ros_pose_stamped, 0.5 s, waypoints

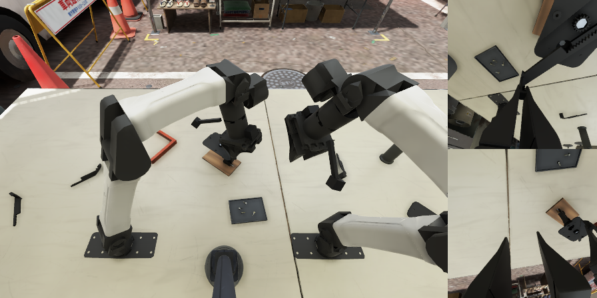R 229 -198 206, 31 19 -93, -26 96 11, 40. L 280 -27 153, -21 -26 -94, 83 -56 -3, 8. Camera -85 0 639, 62 0 -78, 0 -100 0
right_pose: {position: {x: 0.2285, y: -0.1979, z: 0.2056}, orientation: {x: -0.118, y: 0.975, z: 0.078, w: 0.169}}
right_gripper: {position: 0.0399}
left_pose: {position: {x: 0.2801, y: -0.0266, z: 0.1526}, orientation: {x: 0.870, y: 0.462, z: -0.157, w: 0.067}}
left_gripper: {position: 0.0081}

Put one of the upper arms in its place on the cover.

right_pose: {position: {x: 0.2992, y: -0.2327, z: 0.1648}, orientation: {x: -0.118, y: 0.984, z: 0.021, w: 0.129}}
left_pose: {position: {x: 0.2752, y: -0.0255, z: 0.1393}, orientation: {x: 0.885, y: 0.438, z: -0.147, w: 0.059}}
left_gripper: {position: 0.0000}
